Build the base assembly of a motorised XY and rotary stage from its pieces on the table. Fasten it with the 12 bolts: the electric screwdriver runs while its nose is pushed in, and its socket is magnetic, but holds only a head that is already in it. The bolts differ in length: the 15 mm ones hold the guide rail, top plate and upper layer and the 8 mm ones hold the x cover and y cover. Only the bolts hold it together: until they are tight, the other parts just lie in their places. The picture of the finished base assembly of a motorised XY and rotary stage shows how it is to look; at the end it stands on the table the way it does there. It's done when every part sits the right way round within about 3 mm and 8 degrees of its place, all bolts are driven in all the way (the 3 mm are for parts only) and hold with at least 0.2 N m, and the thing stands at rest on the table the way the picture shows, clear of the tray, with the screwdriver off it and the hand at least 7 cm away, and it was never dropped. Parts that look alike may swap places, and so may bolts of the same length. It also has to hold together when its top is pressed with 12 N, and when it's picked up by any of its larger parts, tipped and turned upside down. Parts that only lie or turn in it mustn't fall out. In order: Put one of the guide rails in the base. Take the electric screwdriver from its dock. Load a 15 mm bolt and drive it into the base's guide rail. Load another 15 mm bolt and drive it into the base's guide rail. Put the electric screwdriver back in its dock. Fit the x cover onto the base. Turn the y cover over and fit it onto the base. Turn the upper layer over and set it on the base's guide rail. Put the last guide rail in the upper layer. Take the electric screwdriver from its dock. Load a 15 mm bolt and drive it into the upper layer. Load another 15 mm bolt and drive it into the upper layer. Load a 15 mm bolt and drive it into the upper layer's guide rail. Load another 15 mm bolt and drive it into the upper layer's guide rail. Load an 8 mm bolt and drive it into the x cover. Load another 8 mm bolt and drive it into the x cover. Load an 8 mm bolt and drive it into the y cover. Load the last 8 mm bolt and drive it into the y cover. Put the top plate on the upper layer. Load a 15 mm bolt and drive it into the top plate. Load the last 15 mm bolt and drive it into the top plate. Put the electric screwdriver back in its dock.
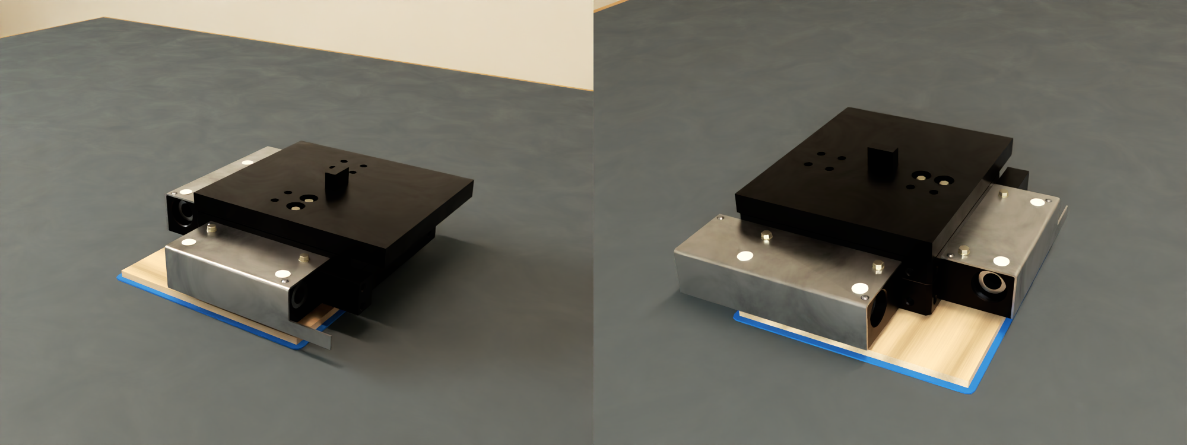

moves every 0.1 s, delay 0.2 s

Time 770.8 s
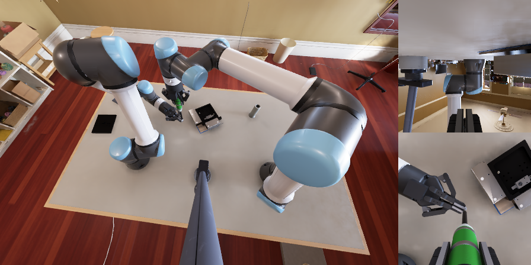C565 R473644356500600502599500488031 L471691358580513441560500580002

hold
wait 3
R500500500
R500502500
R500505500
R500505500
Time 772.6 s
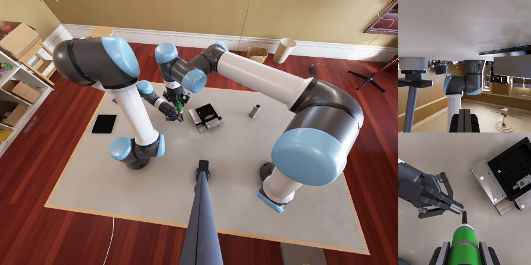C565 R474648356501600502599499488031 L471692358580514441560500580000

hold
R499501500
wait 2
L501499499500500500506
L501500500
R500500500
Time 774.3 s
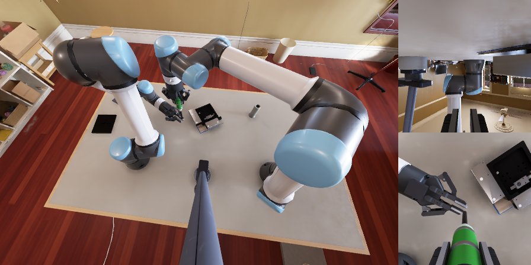C565 R474643357500600502599500488031 L471691358580514441560500580012

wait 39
R502498501 L498500501
R507494503 L493499505501500499500
R515490505 L486498510504501498497
R526487508 L476499516512503496500
R537489511 L467501521520505493500
R545497512 L462503522528507491500
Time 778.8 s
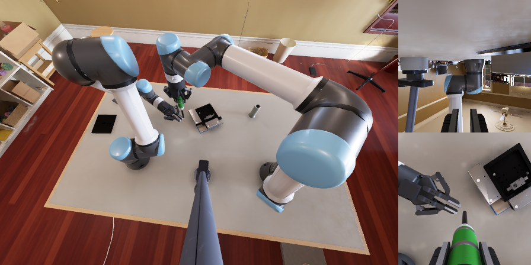C565 R477641358500600502599500488031 L468691361580514441560497580009

R549506512 L460505522533509490500
R548512513 L459506522534511490500
R546517514 L459506522534513491500
R539523512 L459505522534514492500
R531527509 L460505521533514493500
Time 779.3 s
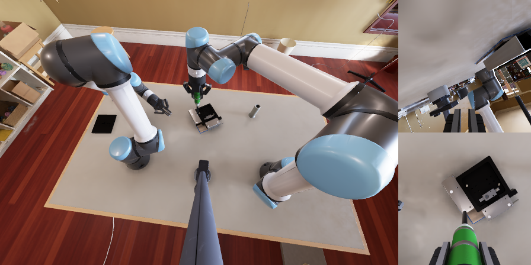C565 R501641364499600502599501488031 L448693372575532443565450557008

R520525506 L460505522531515494500
R512520504 L458505523531517495500
R504511502 L460505523530518496500
R501505500 L460505524530519497500
L461504523528519498500
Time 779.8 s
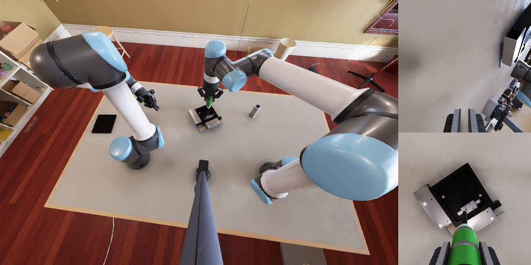C565 R515654369500600502599500488031 L425696384567556450564423499008

L460503523527520499500
L460504523526521501500
L460505523525522502500
L459504523524523503500
L458504524523523504500
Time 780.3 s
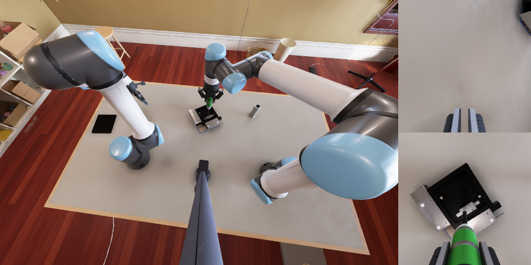C565 R516656369500600502599500488031 L403698397553576463549437440008

L458503524521523506500
L458504525520524507500
L459504524519524508500
L458505524517524509500
L459504524515524510500
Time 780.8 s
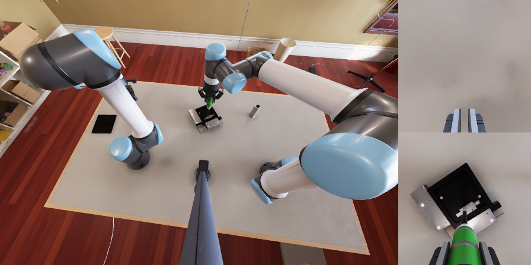C565 R516655369500600502599500488031 L380699410534592479517472406008

L459504522514524511500
L460503521512524512500
L465503519510521512500
L474503515507516510500
L485503510504510506500
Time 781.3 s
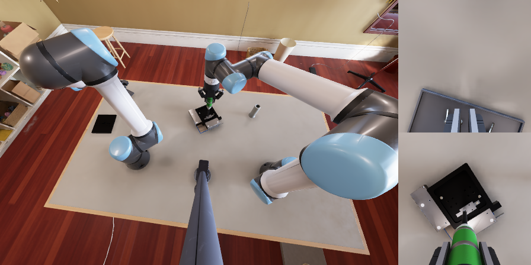C565 R516656369500600502599500488031 L358701422510599494475497403008

L494501505
L498500502501501502500
hold
hold
hold
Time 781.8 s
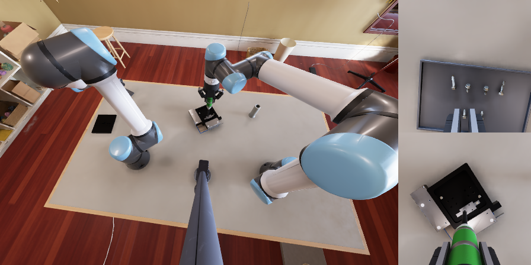C565 R516656369500600502599500488031 L350702426500600500460500408008

hold
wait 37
R500501500
R500503500
R500505500
R500505500
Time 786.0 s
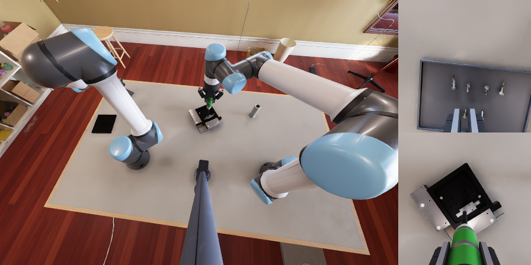C565 R516656369500600502599500488031 L350702426500600500460500408008

R500505501
R500505501
R500505500
R500505500
R500506500
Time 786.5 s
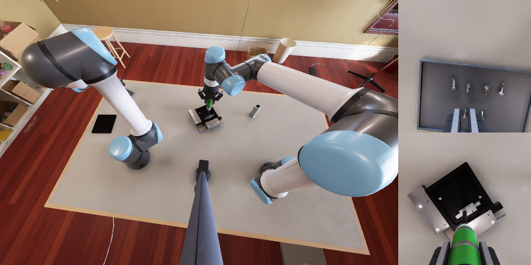C565 R516659369500600502599500488031 L350702426500600500460500408008

hold
R500504500
hold
R500504500
R500505500
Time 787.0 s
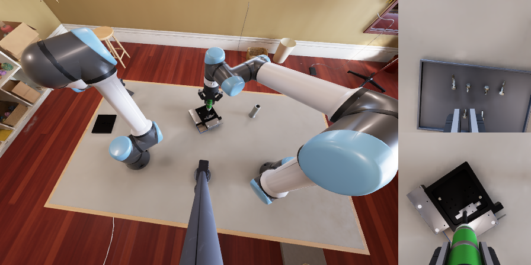C565 R516660369500600502599500488031 L350702426500600500460500408008

hold
hold
hold
hold
hold
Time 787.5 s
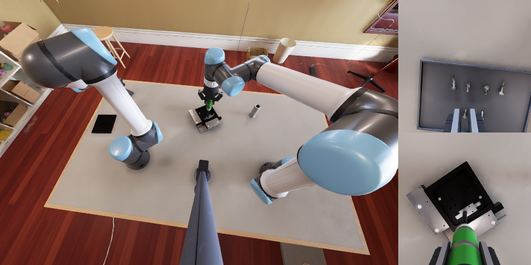C565 R516660369500600502599500488031 L350702426500600500460500408008

R500504500
hold
hold
hold
hold
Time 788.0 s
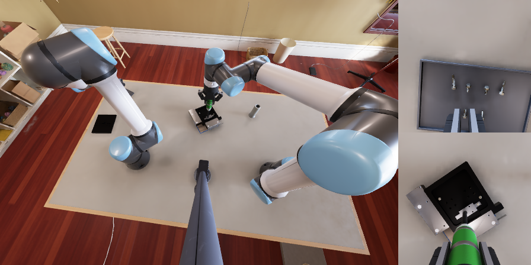C565 R516660369500600502599500488031 L350702426500600500460500408008

R500504500
hold
R500505500
R500505500
hold
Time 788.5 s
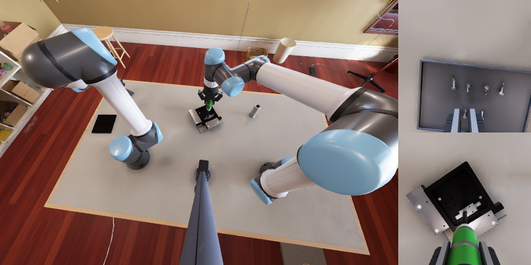C565 R516660369500600502599500488031 L350702426500600500460500408008

R500505500
hold
hold
hold
R500505500
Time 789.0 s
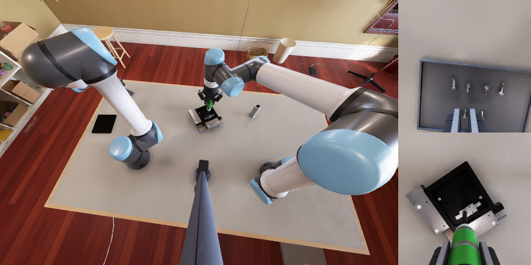C565 R516661369500600502599500488031 L350702426500600500460500408008

hold
hold
R500505500
hold
hold
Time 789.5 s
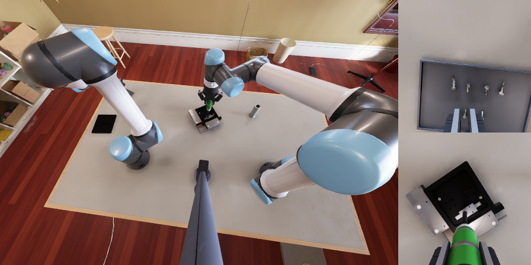C565 R516661369500600502599500488031 L350702426500600500460500408008

hold
hold
R500505500
hold
hold
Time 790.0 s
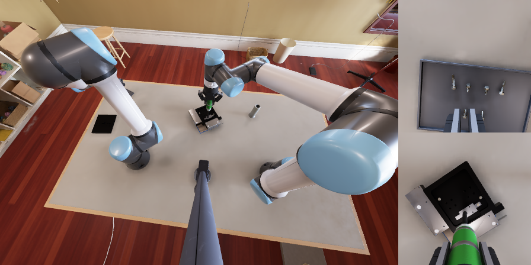C565 R516661369500600502599500488031 L350702426500600500460500408008

hold
R500505500
hold
hold
hold
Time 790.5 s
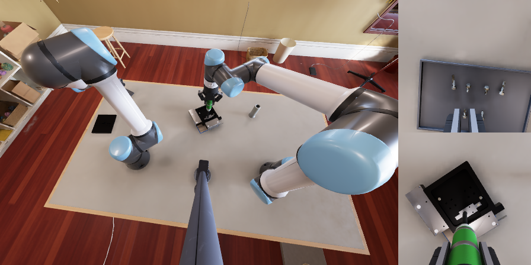C565 R516661369500600502599500489031 L350702426500600500460500408008

hold
hold
hold
hold
hold
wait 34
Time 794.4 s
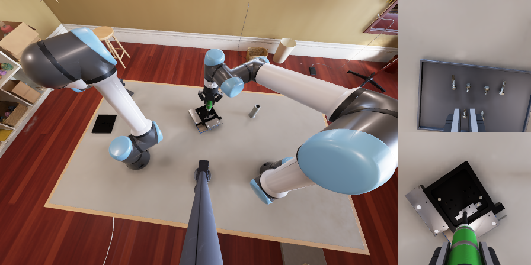C565 R516661369500600502599500488031 L350702426500600500460500408008

hold
hold
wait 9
R500504500 L500501500500501500500
R500501501 L500504499501502500500
R500496501 L500508499501504500500
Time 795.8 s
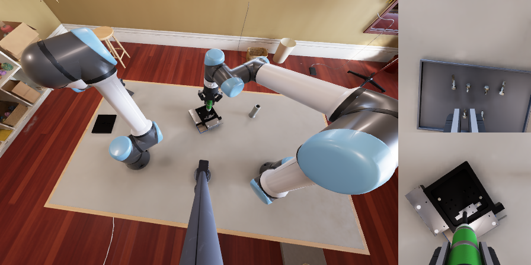C565 R516661369500600502599500488031 L350702426500600500460500408008

R500489500 L500511499500505500500
R499481500 L500512499500504500500
R498471500 L500510500500503500500
R492471498 L500507500
R480474494 L500505501500500500500
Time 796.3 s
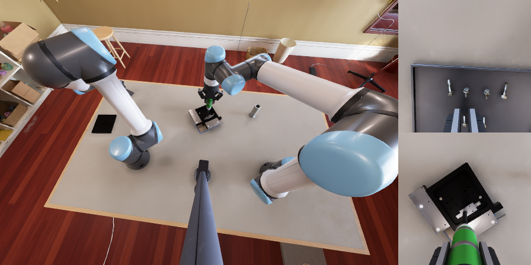C565 R515657369500600502599500488031 L350707426500600501454501411008

R468478491
R459481489 L500502500
R453484486
R451486485
R452487485
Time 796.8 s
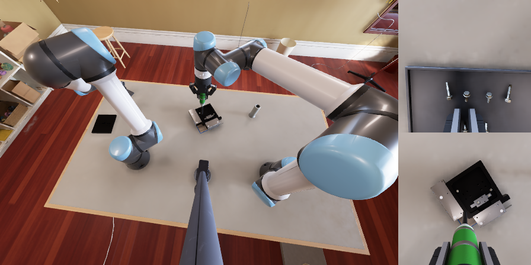C565 R503644366500600502599500488031 L350709426500600501453500412008

R453488485
R460490487501500501500
R471493491
R484496496
R494498499
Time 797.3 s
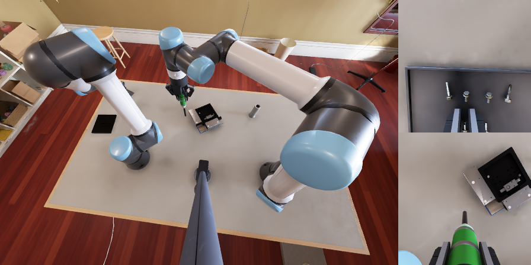C565 R477637357501600503599500488031 L350709426500600501453501412008

R499499500
hold
hold
hold
hold
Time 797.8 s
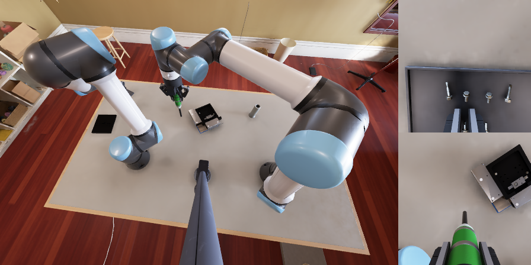C565 R473636356500600503599501488031 L350709426500600501453501412008

hold
R500499500
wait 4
L500502500500500500497
hold
L500502500
hold
hold
hold
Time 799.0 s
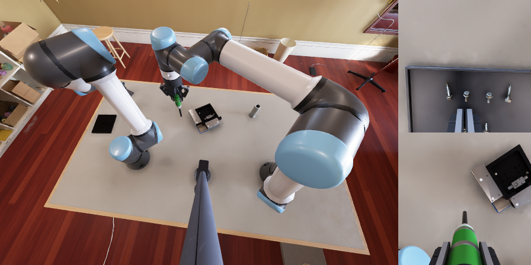C565 R473636356500600503599501488031 L350709426500600501453501412002

hold
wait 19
R500501500 L500499500
R500504500499500500500 L500495500
R500507500 L500487500
R500510501 L501480499
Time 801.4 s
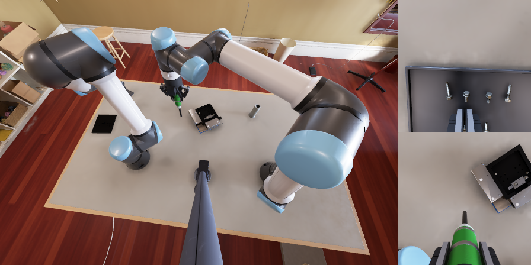C565 R473637356500600503599500488031 L350708426500600501453501412002

R500510501 L506477496499497498500
R500510500 L513477493498492496500
R500507500 L524483488496485493500
R501504500 L535492483493479490500
R501502500 L541497478491476489500
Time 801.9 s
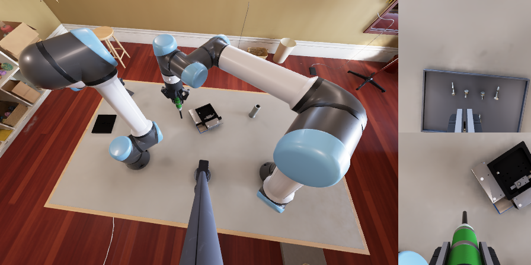C565 R473642357500600502599500488031 L354698424504600499460501408002

R500500500 L542497475489474489500
L542497474487473490500
L542498475485473491500
L543499475483474492500
L543499475482474492500
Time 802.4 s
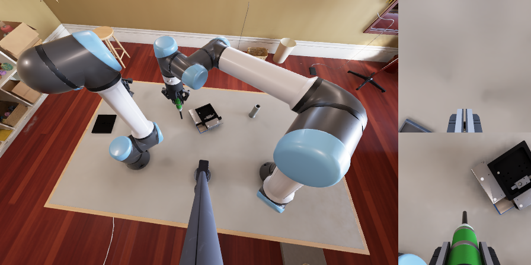C565 R473643357500600502599500488031 L376696411525596488506486401002

L543499475481474494500
L543499476480475495500
L542499476478475496500
L542498475476475497500
L543497476475476499500
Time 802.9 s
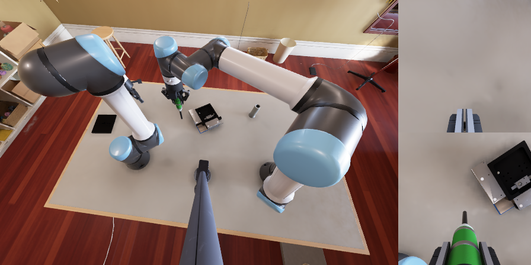C565 R473643357500600502599500488031 L399695398545585473546452425002

L544496476474476500500
L543497476473477501500
L542497476472478502500
L542498477471479503500
L542499477470480504500
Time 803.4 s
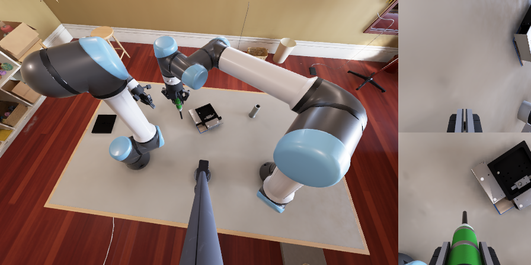C565 R473643357500600502599500488031 L423694385559570460569430481002

L542499477469481505500
L542498477469482506500
L542498477468483508500
L542497477467484509500
L542497477466485510500
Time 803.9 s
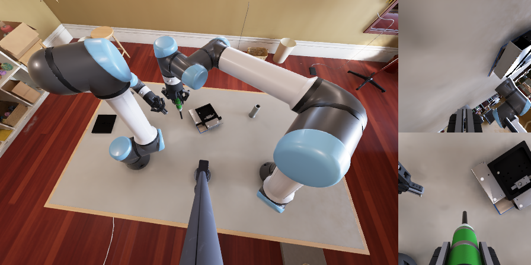C565 R473643357500600502599500488031 L446693372570550449572446544002

L542497478467486510500
L535497480473489508500
L528497483480492506500
L518497489489495503500
L509498494
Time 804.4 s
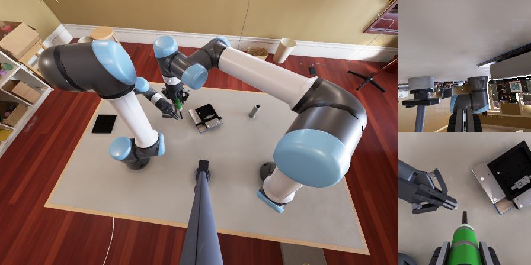C565 R473643357500600502599500488031 L467691361575532442562494578002

L503499498
L501500500
hold
hold
hold
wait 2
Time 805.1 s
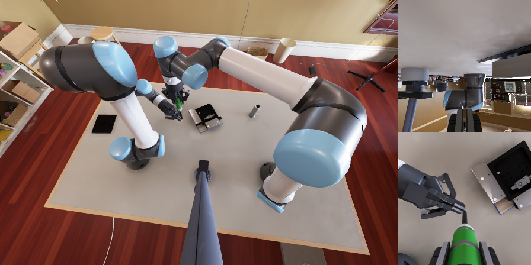C565 R473643357500600502599500488031 L471690358577529443560500580002

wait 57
R500501500
R500504500
R500506500 L500499500
R500506500
R500505500
R500505500
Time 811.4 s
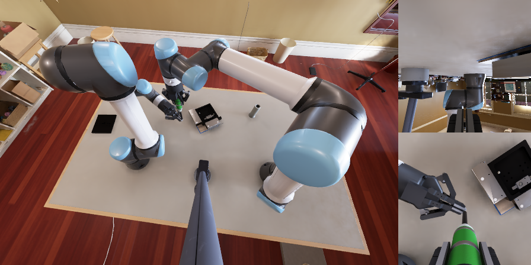C565 R473645357500600502599500488031 L471690358577529443560500580002

R500505500
R500505500
R501505500
R501505500
hold
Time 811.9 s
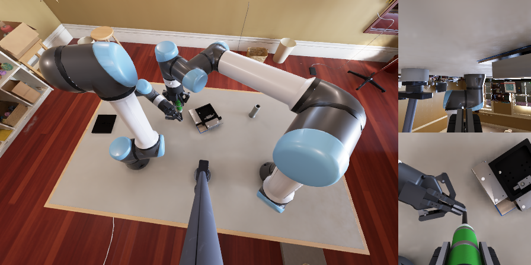C565 R473647357500600502599500488031 L471690358577530443560500580002

hold
R500502500
R500500500
L500499500499500500507
R500500501
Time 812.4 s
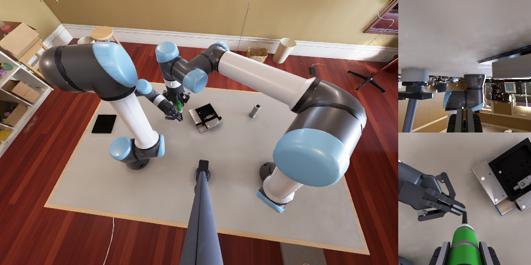C565 R474647356500600502599500488031 L471690358576530443560500580000

hold
hold
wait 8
L500499500500500500506
R500499500
hold
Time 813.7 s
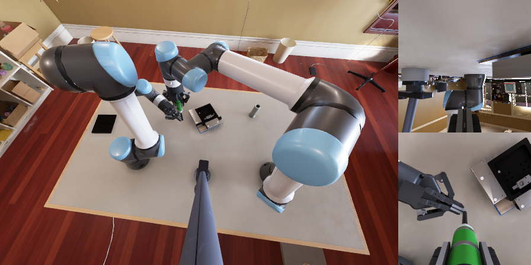C565 R474647357501600502599500488031 L471690359576530443560500580001

hold
R500497500
R501493500
R501489500
R501486500
